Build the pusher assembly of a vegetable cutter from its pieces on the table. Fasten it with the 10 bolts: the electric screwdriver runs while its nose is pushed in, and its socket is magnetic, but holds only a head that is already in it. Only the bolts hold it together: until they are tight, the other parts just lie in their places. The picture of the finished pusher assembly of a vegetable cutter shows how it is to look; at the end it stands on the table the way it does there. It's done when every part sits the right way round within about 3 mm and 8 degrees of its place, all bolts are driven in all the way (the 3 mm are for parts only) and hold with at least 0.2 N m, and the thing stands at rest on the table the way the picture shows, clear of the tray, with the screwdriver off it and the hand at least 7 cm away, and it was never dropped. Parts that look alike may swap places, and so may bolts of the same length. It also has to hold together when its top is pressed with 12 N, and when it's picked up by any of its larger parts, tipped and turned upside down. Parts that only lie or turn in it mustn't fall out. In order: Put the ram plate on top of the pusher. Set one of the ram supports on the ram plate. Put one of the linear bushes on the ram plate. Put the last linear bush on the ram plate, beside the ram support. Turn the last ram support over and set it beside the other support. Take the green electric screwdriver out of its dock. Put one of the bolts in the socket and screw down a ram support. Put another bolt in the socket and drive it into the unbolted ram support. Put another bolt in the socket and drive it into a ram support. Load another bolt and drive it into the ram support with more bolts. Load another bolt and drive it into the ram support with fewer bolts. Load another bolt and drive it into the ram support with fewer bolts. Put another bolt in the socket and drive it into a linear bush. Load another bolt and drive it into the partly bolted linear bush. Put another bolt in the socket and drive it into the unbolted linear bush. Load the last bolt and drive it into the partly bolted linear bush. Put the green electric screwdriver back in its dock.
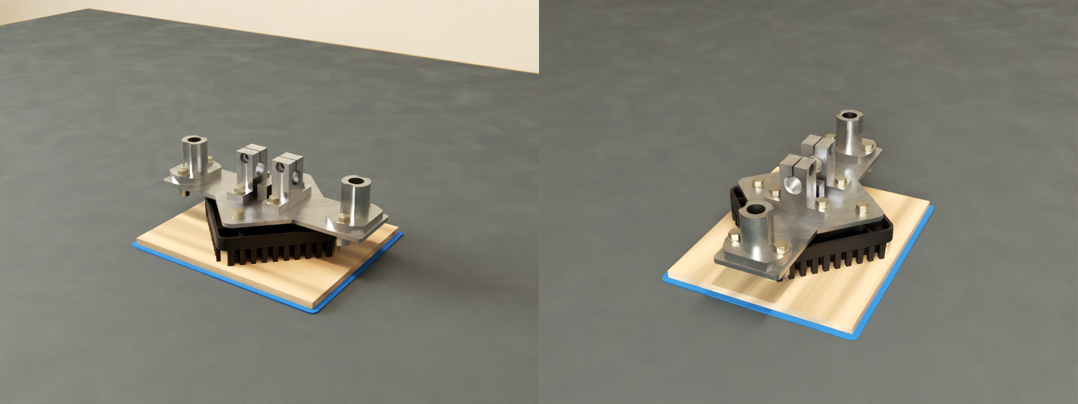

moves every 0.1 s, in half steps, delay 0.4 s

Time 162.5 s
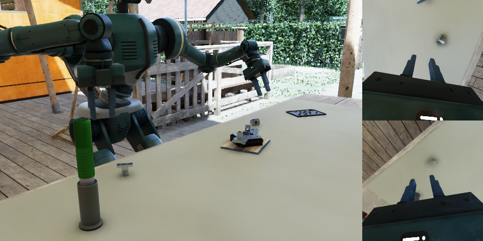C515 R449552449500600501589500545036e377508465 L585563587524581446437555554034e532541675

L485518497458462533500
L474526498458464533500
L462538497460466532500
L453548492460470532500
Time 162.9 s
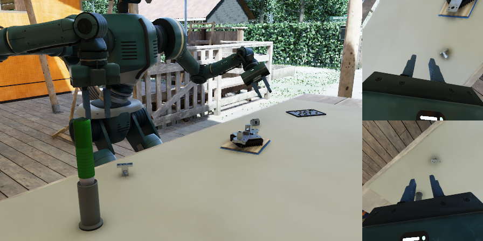C515 R447552448500600500590500544036e375508466 L586564586530568433415550513034e522554673

L450554490464476530500
L452554491467480528500
L461544493475484522500
L473532496485490514500
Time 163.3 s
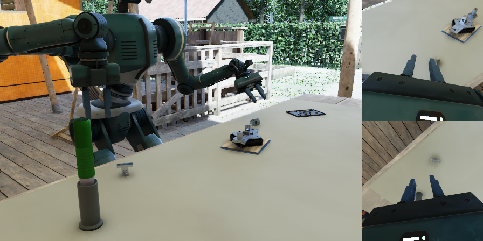C515 R447552448500600500590500544036e375508466 L579571585534553423407527477034e505567669

L485516497493496508500
L495506498
L498500501498500501500
hold
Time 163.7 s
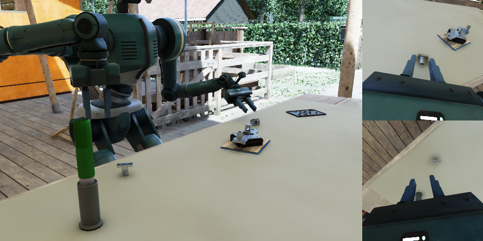C515 R447552448500600500590500544036e375508466 L570581584537542417408503460034e486574663

hold
hold
hold
hold
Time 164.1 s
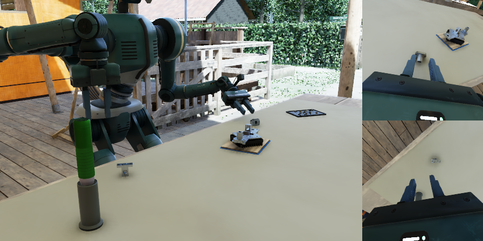C515 R447552448500600500590500544036e376508466 L569582583537541416409499459034e482574662

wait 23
L502504499
L504510495
L507514492
L511520487500498500500
L512524485
L511526483500498500500
L511524481
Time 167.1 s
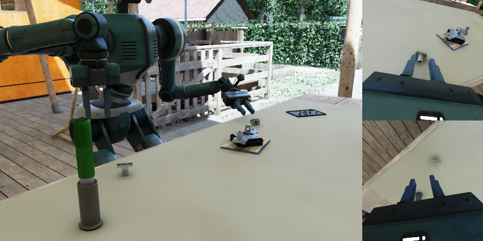C515 R447552448500600500590500544036e375508466 L569583583537541416409500459034e483575661

L509518482
L504512487
L504508491
L502506495
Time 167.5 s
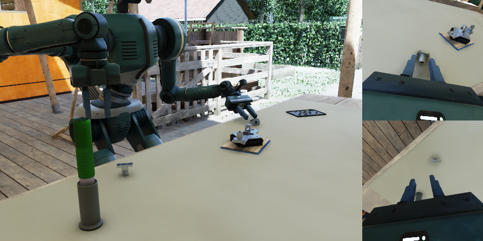C515 R447552448500600500590500544036e375508466 L572588580538541417409500458034e484576659

L501502497
hold
L500498500500500500496
hold
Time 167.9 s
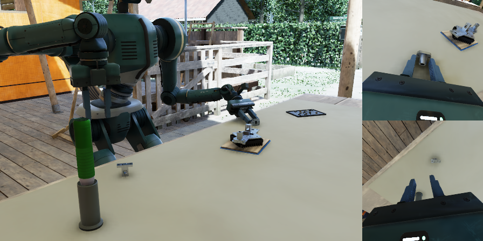C515 R447552448500600500590500544036e375508466 L573591577538541417409500458034e486578656

L500500500500500500496
L500500500500500500496
L500500500500500500496
L500500500500500500496
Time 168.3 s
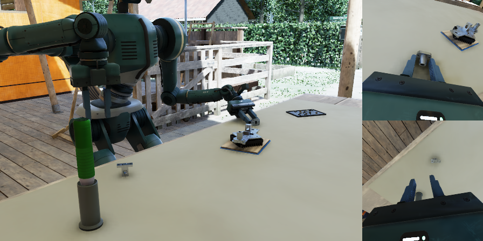C515 R447552448500600500590500544036e375508466 L573591577538541417409500458031e486578656

L500500500500500500496
L500500500500500500496
L500500500500500500496
L500500500500500500496
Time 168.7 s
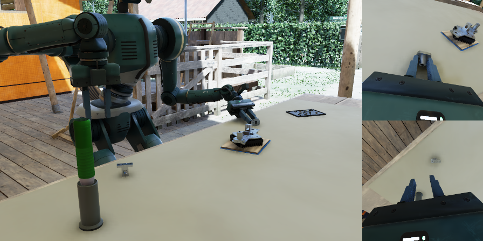C515 R447552448500600500590500544036e375508466 L573591577538541417409500458023e486578656

hold
hold
L500500500500500500496
hold
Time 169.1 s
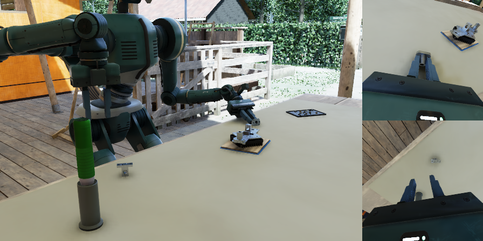C515 R447552448500600500590500544036e375508466 L573591577538541417409500458017e486578656

hold
L500500500500500500505
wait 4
L500498500
L502492499
L503478496
L504460495
L508446494499498507500e524500494
L516438487497496517500
L526434480496492527500
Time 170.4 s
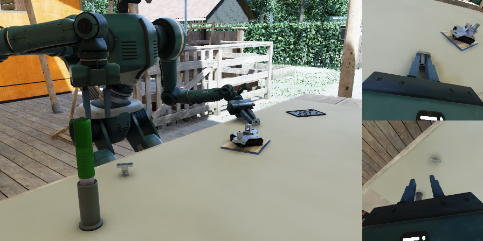C515 R447552448500600500590500544036e375508466 L573591577538541417409500458016e486578656

L535436468496488540500
L536440461496484549500
L525450458498482557500
L508460458498478562500
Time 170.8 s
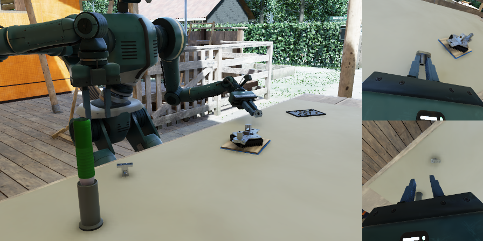C515 R447552448500600500590500544036e375508466 L575580575537542417410494457016e492578655

L491468455499474564500
L479476455500472565500e549496437
L471484456501470567500
L466492459503468568500
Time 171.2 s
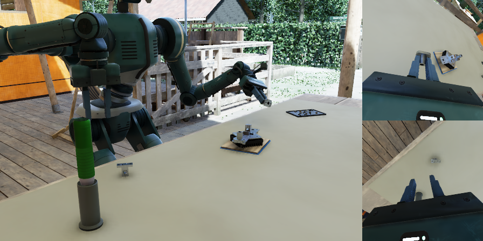C515 R447552448500600500590500544036e375508466 L582568567529552420423464448016e512577648

L463498463507466566500
L461502464509466565500
L464504465511464564500e527486470
L466504464511464562500e538474496
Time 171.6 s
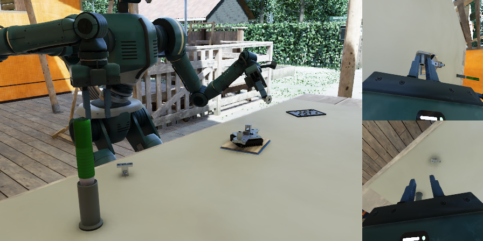C515 R447552448500600500590500544036e375508466 L578563558517563425459435436016e523575635

L472506463513462561500e547468503
L479510459516462562500e547466496
L485514458519460560500e541466483
L487516457520460557500e535468475
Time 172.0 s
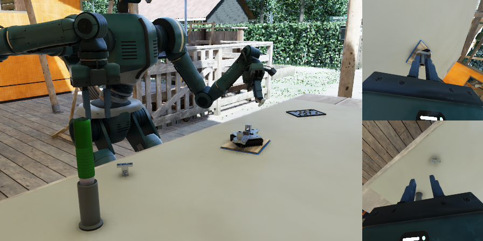C515 R447552448500600500590500544036e375508466 L570563550503573432510432428016e528574625

L486518460521460554500e528474472
L485522467523462549500e523480475
L488530472521468541500
L492536480515478528500
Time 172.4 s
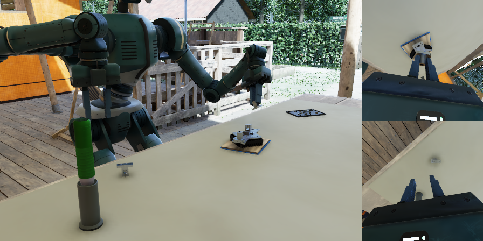C515 R447552448500600500590500544036e375508466 L566565542487579440556456430016e538567624

L495540487508488516500
L499536494504494507500
L501528497
L501516497
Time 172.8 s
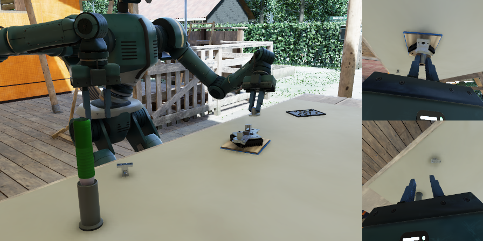C515 R447552448500600500590500544036e375508466 L563570534474581447583491446016e542563618

hold
hold
hold
hold
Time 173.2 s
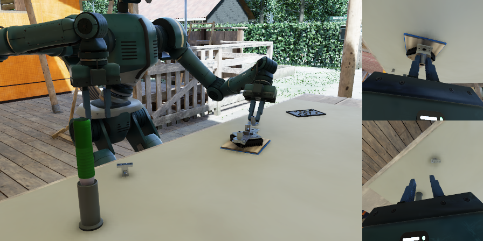C515 R447552448500600500590500544036e375508466 L562578532471581449587500451016e540564617

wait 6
L499502498
L498506496
L497510495
L498510496
L499508498
L500508500
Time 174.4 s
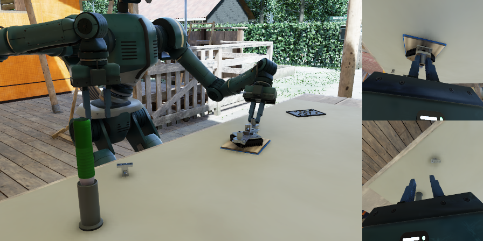C515 R447552448500600500590500544036e375508466 L562578532471581449587500450016e540565617

L500508500
L500506500
L500500500
hold
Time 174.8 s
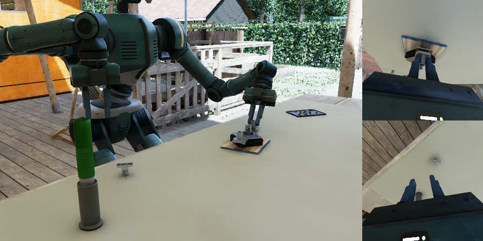C515 R447552448500600500590500544036e375508466 L562580531471581449587500450016e539565617

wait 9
L500498500
L500494500
hold
L501498502
L502502504
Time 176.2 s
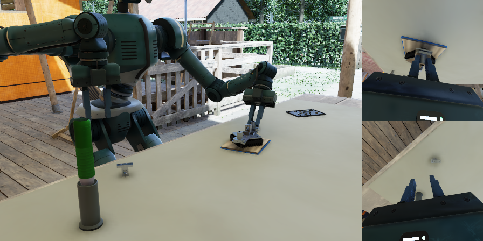C515 R447552448500600500590500544036e375508466 L562581531471581449587500450016e539565617

hold
hold
hold
L500502500
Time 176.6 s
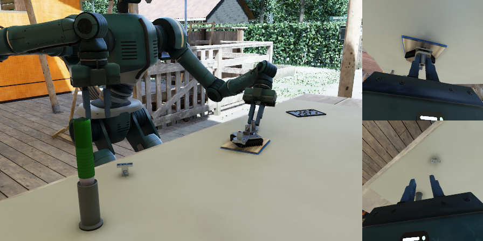C515 R447552448500600500590500544036e375508466 L562581531471581449587500450016e539565617

L500504500
L500506500
L498504501
hold
L502500499
L502498499
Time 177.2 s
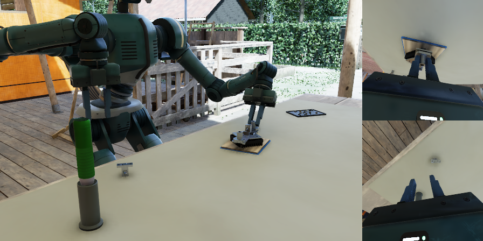C515 R447552448500600500590500544036e375508466 L562581532471581449587500450016e539565617

hold
hold
hold
hold
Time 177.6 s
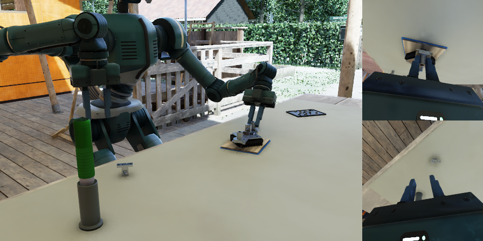C515 R447552448500600500590500544036e375508466 L562582532471581449587500450016e539565617

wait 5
L500500500500500500515
L500500500500500500508
hold
hold
L500498500
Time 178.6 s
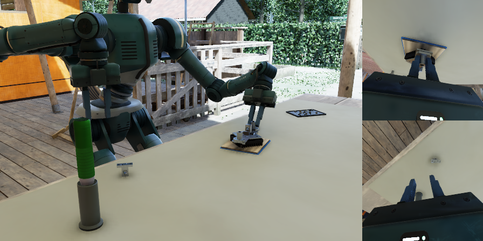C515 R447552448500600500590500544036e375508466 L562581532471581449587500450016e539565617

L499494503
L501486506
L505480509
L508472512
L507462514
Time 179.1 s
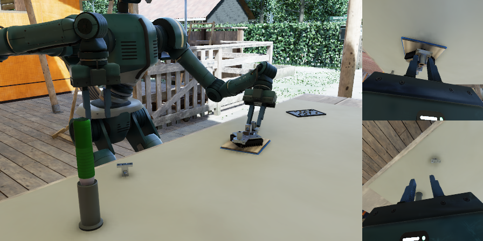C515 R447552448500600500590500544036e375508466 L562581532471581449587500450024e539565617

L506454515
L506454512e524476512
L505464511
L505474506
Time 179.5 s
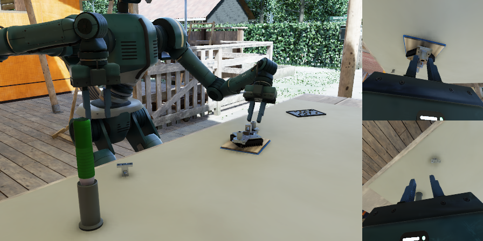C515 R447552448500600500590500544036e375508466 L563577533471581449587500450024e540564618

L502486504
L501494502
L500498500
hold
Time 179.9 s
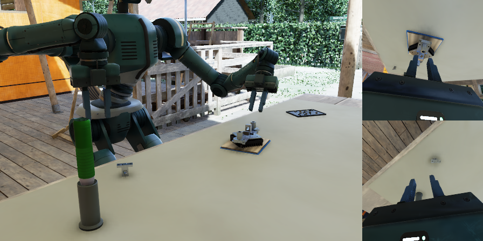C515 R447552448500600500590500544036e375508466 L564568536471581449587500451024e545560620

hold
hold
hold
hold
